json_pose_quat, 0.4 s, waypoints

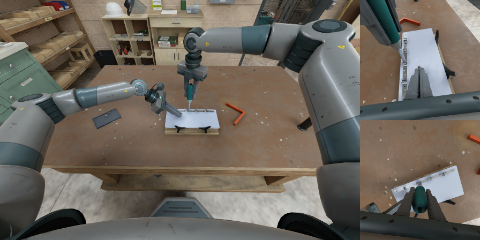R 649 -42 163, 0 1 -100, -49 -87 -1, 32. L 602 17 65, 1 -71 -71, -100 -1 0, 3. Base. Camera 132 2 581, 64 1 -77, 2 -100 0
{"right": {"position": [0.649, -0.042, 0.163], "rotation": [0.004, -0.967, 0.255, 0.000], "gripper": 0.032}, "left": {"position": [0.602, 0.017, 0.065], "rotation": [0.268, 0.655, -0.652, 0.272], "gripper": 0.003}, "base": [0.000, 0.000, 0.000]}

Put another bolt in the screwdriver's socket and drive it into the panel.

{"right": {"position": [0.649, -0.042, 0.160], "gripper": 0.000}, "left": {"position": [0.602, 0.018, 0.056], "gripper": 0.000}}
